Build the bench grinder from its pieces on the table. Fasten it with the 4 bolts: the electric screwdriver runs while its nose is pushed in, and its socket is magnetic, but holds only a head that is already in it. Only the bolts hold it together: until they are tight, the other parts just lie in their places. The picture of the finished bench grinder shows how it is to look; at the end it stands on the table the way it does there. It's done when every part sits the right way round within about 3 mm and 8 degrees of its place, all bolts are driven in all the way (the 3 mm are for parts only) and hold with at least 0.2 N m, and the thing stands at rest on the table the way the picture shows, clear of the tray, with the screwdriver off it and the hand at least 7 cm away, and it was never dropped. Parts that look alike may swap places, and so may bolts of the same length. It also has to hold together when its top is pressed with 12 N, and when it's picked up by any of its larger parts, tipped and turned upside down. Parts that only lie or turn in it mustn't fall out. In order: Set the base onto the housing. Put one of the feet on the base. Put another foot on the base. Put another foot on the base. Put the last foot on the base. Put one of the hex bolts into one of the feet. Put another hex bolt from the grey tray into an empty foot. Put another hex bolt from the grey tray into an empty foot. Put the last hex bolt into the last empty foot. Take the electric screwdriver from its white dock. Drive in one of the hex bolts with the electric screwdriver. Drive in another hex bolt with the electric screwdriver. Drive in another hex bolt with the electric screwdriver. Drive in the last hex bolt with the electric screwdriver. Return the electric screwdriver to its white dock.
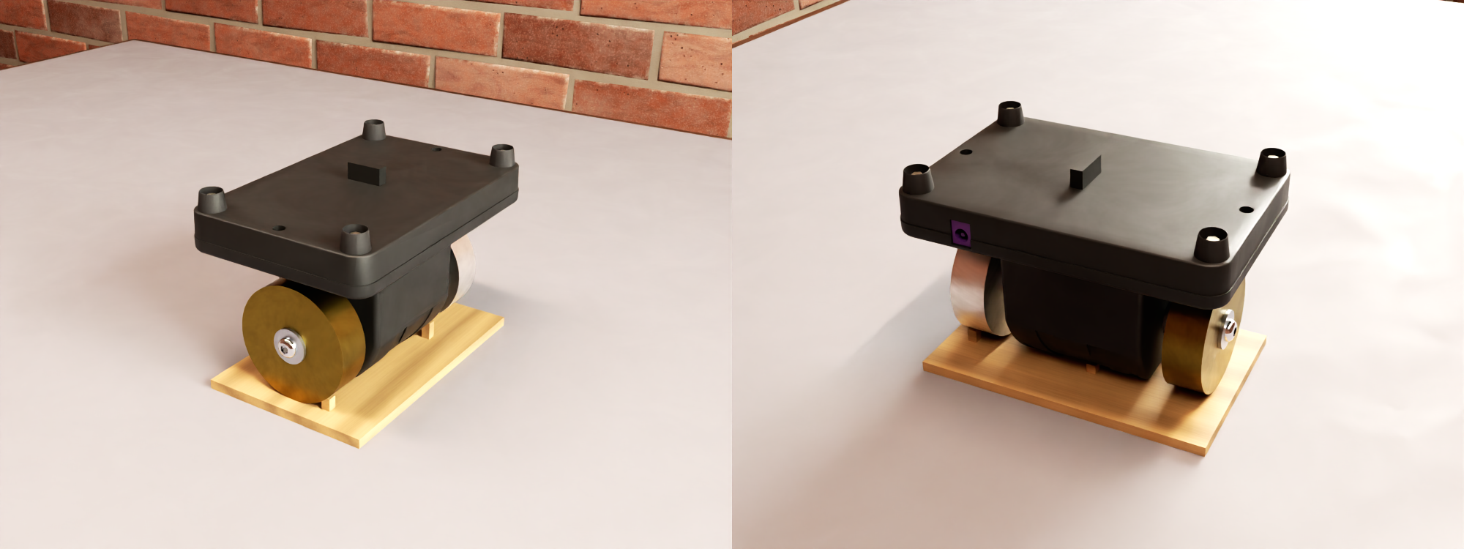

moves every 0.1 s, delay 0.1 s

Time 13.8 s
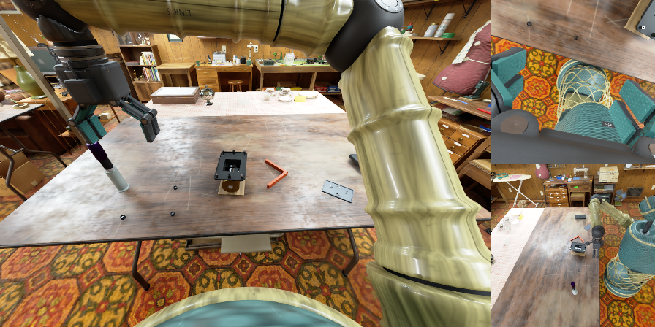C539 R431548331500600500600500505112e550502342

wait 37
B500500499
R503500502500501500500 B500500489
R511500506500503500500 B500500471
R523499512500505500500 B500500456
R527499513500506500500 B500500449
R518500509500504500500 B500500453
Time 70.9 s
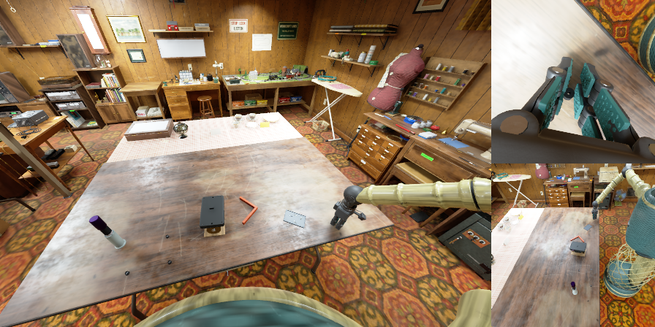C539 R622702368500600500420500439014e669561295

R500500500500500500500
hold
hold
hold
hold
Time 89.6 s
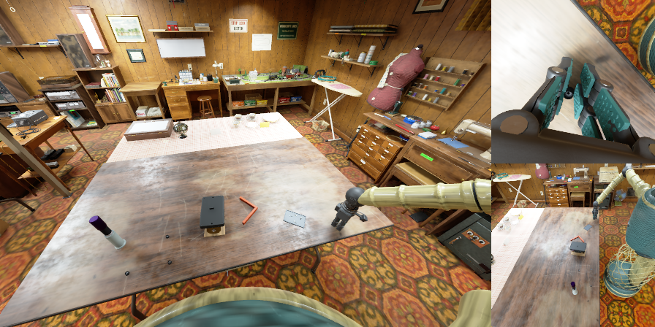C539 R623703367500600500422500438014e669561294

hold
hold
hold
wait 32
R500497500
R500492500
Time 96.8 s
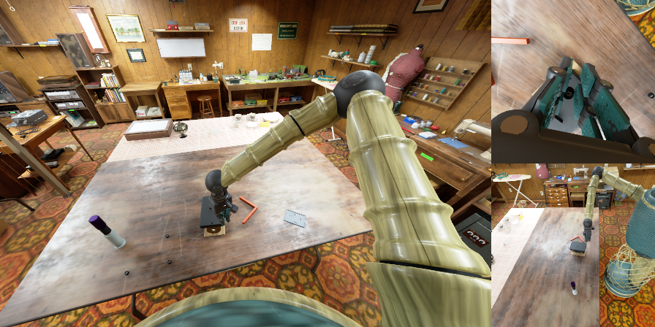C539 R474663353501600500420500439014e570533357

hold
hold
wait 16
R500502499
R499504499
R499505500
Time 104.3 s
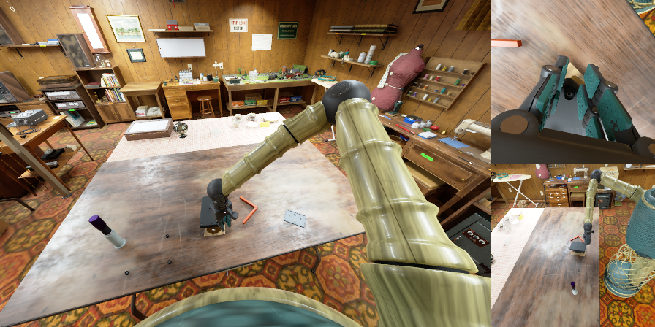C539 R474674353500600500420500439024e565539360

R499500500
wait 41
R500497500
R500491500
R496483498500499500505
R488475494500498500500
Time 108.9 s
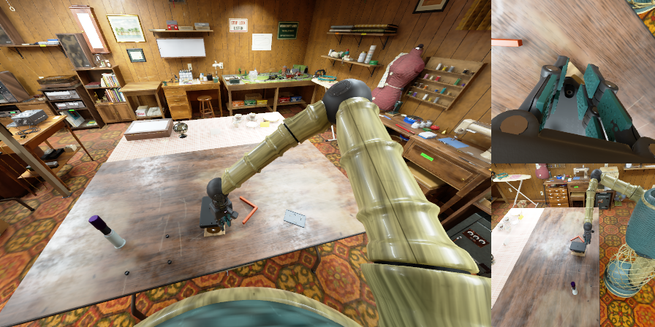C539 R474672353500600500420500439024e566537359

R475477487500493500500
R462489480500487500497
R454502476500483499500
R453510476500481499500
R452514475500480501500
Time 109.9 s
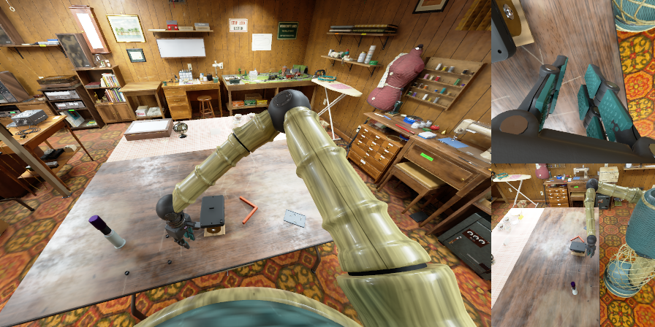C539 R434675332500600500465500406026e527546359

R468532482500483501500
R475533486500489501500
R484529491500494501500
R492521496500497501500
R498511499
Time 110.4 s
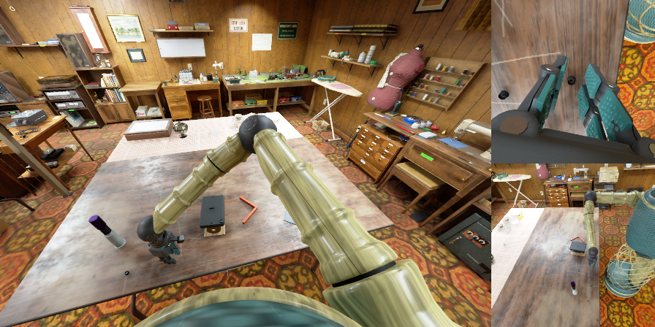C539 R418692323501600499491500400026e508562357

hold
hold
R500500500
hold
hold
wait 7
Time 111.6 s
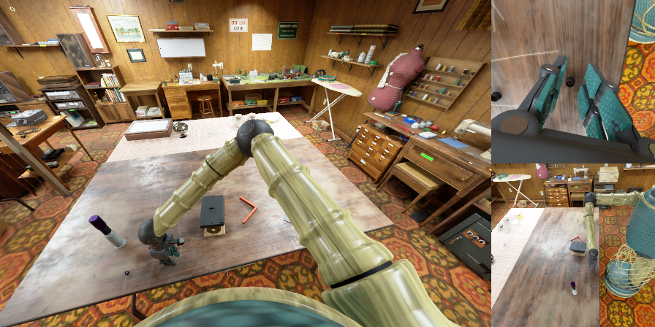C539 R417695323500600500491500400026e507564357

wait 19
R500505499
R501513499
R501516499
R500513499
R500510499501500500500
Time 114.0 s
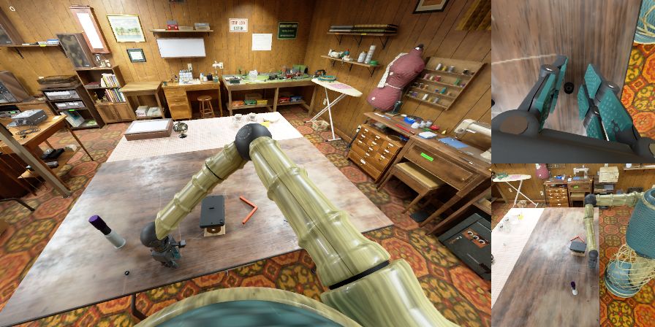C539 R417700322500600499491500400026e506567357

R500506500501500500482
R500503500
hold
hold
hold
hold
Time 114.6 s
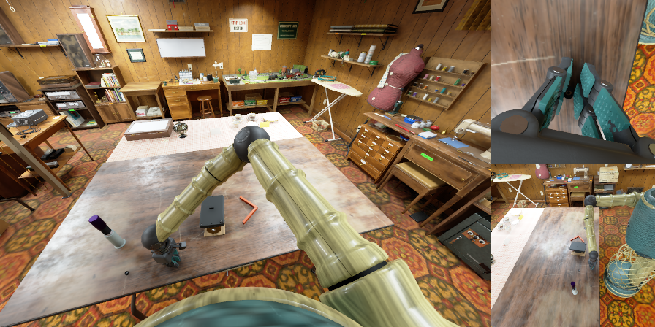C539 R418702322500600500491500400014e504569356

hold
hold
hold
Re505507502
hold
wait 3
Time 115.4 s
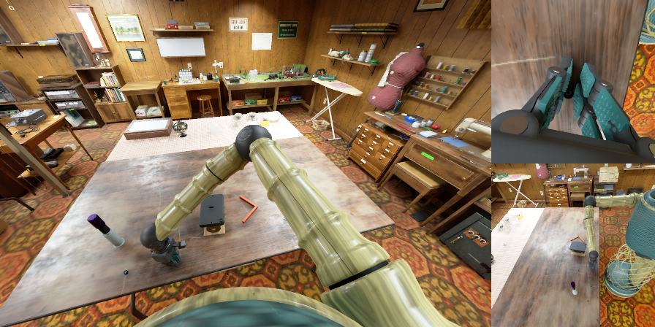C539 R417700322500600500491500400014e506568357

hold
hold
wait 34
R500500500
R500496500
R500489501
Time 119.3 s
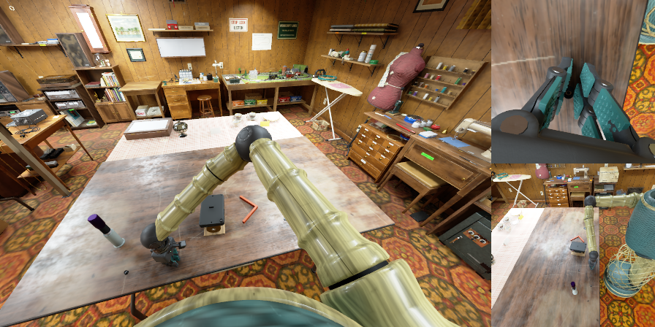C539 R418700322500600500491500400014e506568357

R501477501
R503465501
R508455505
R513451510
R519454517
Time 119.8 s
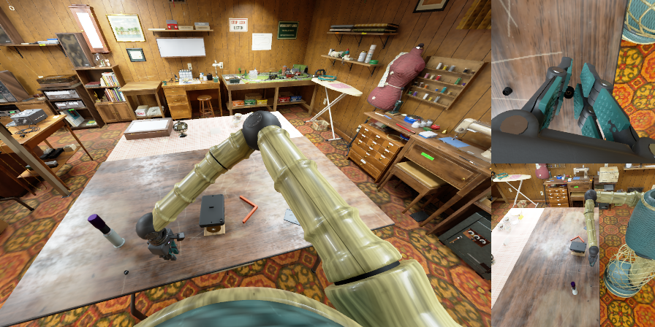C539 R421680325500600501492501400014e514554358

R525459522499500500500
R530465527
R533471532
R536478534
R539482535
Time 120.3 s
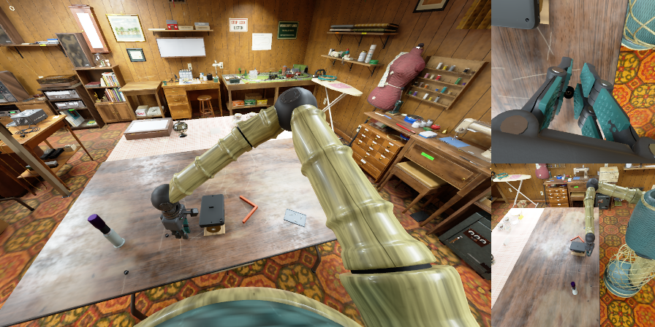C539 R437662340499600500492500400014e539542360

R537490531
R532497528
R522503520
R511507512
R504506505
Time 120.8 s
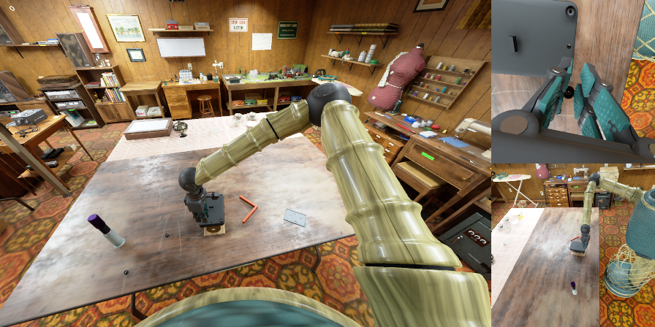C539 R452660353499600500491500400014e554540361

hold
hold
hold
R500500500
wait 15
R500501500
R500503500
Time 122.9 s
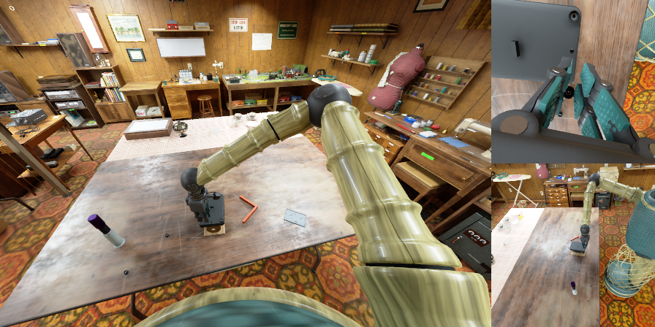C539 R452661353500600500492500400014e555541361

R499505500
R499505500
R499505500
R499505500
R499505500
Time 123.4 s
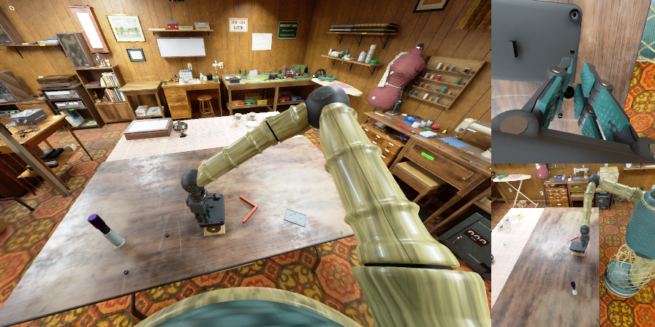C539 R452664354500600500491500400014e554543362

R499505500
R500505500
R500505500
R500505499
R500506499
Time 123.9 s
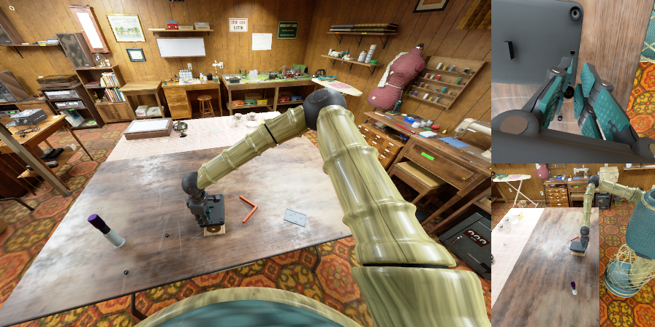C539 R452667354500600500492500400014e553545362

R500506500
R499505500
R499505500
R500505500
R500504500
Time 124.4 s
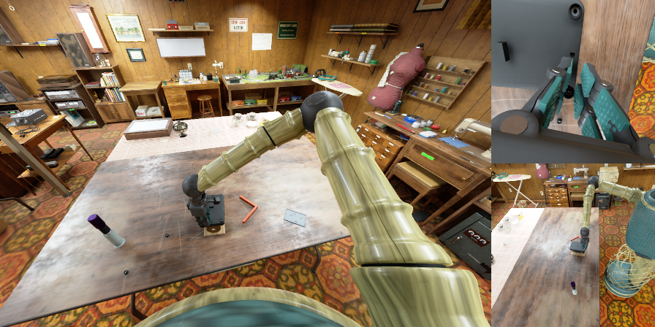C539 R452670354500600500492500400014e552547363

R500503500
R500503500
R500502500
R500502500
hold
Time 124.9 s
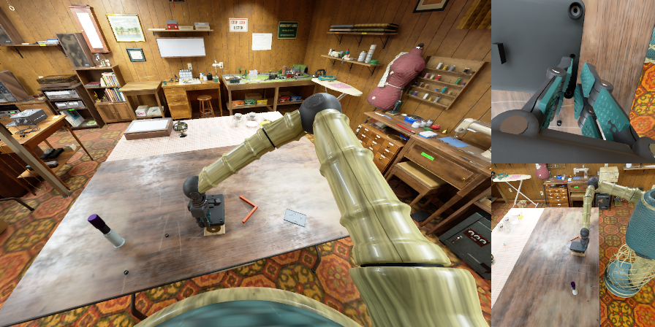C539 R452672354500600500492500400014e552547363

hold
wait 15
R500500500500500500508
hold
R500500500500500500514
hold
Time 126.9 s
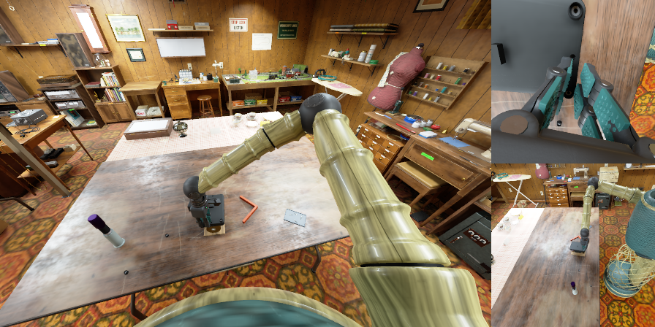C539 R452672354500600500492500400015e552547363

R500500500500500500495
hold
hold
hold
hold
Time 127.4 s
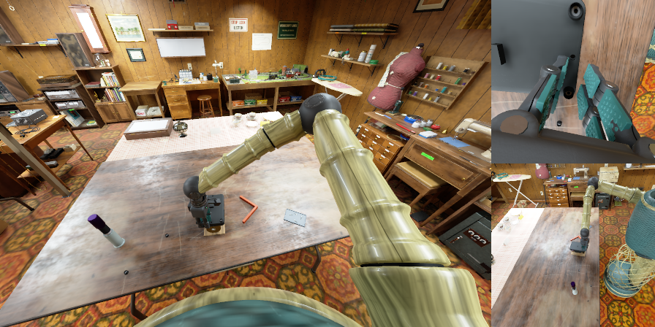C539 R452672354500600500492500400024e552548363

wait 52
R500496499
R500490499
R494482500
R485476500500500500505
R470482499
R456495498
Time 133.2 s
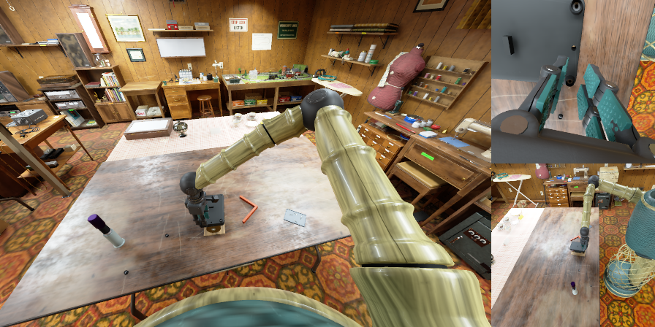C539 R447664354499600500491500400030e548543362

R450508497500500500497
R450517498500500500500
R453523498
R456526499
R457531499
